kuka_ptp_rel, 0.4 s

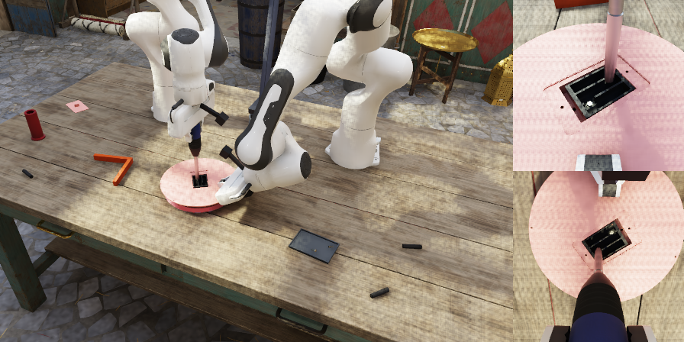R joints 18 1 23 141 0 38 -49, 419 -39 952, 1 1 -100, 100 1 1, 37. L joints 4 28 21 139 103 47 13, 432 58 812, 0 -87 -49, -100 1 0, 0. Camera 1332 540 1603, -74 -31 -59, -40 92 2

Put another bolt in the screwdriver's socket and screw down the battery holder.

R: PTP_REL {A1 -0.01, A2 0.63, A3 -0.05, A4 0.00, A5 -0.41, A6 -0.57, A7 0.27}
R: GRIP(27.9)
